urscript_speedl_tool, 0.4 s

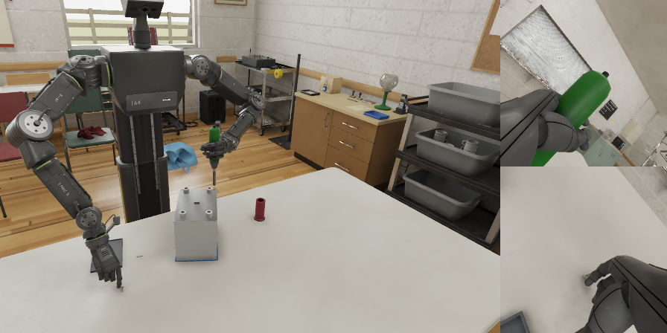R -385 770 755, -12 98 12, 70 18 -69, 48, tips 13 -2 104, 12 80 104, 6 37 63, -8 34 55, -18 33 50. L -139 441 1038, -76 -11 -64, -64 24 73, 0, tips 14 -45 102, 17 -64 105, 4 -38 104, -10 -50 102, -24 -50 91. Base. Camera 791, 2 44 90, 100 -5 0

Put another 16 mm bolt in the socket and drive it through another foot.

speedl(in_tool([0.025, 0.014, -0.001, 0.00, 0.00, 0.00]), a=5) # right
rq_move(103) # right
set_thumb([0.000, 0.000, 0.000]) # right
set_index([0.000, 0.000, 0.000]) # right
set_middle([0.000, 0.000, 0.000]) # right
set_ring([0.000, 0.000, 0.000]) # right
set_little([0.000, 0.000, 0.000]) # right
speedl(in_tool([0.040, -0.008, 0.004, 0.00, 0.00, 0.00]), a=5) # left
rq_move(255) # left
set_thumb([0.000, 0.000, 0.000]) # left
set_index([0.000, 0.000, 0.000]) # left
set_middle([0.000, 0.000, 0.000]) # left
set_ring([0.000, 0.000, 0.000]) # left
set_little([0.000, 0.000, 0.000]) # left
set_base([0.000, 0.000, 0.000])
